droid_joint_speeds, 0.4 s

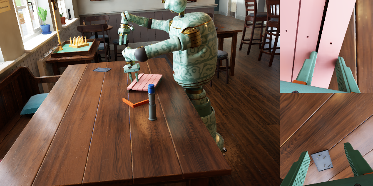R joints 99 61 -70 108 129 -124 118, 513 -321 271, 21 0 -98, 49 87 10, 62. L joints 88 5 -97 83 118 -103 -1, 446 -20 46, -15 6 -99, 92 -35 -16, 34. Torso joints 260. Base. Camera 484 1726 683, -4 -92 -39, -100 7 -6

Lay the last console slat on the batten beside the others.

[0.00, 0.00, 0.00, 0.00, 0.00, 0.00, 0.00, 0.43, -0.01, 0.00, 0.00, 0.01, -0.01, 0.00, 0.00, 0.48, 0.000, 0.000, 0.000, 0.000]
